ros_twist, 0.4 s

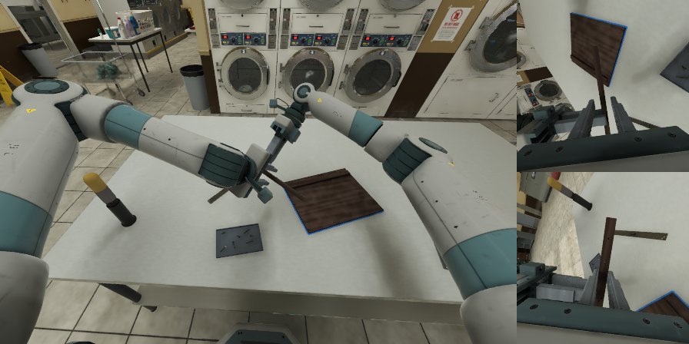R 601 14 173, -52 49 -70, 61 -36 -71, 20. L 558 -6 176, 61 -36 -71, -52 50 -70, 38. Base. Camera 139 5 599, 72 4 -70, 5 -100 0

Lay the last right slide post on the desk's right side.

right_twist: {linear: {x: -0.034, y: -0.108, z: -0.036}, angular: {x: -0.03, y: -0.38, z: 0.28}}
right_gripper: {position: 0.000}
left_twist: {linear: {x: -0.017, y: 0.093, z: 0.058}, angular: {x: 0.17, y: 0.28, z: 0.00}}
left_gripper: {position: 0.038}
cmd_vel: {linear: {x: 0.000, y: 0.000}, angular: {z: 0.000}}
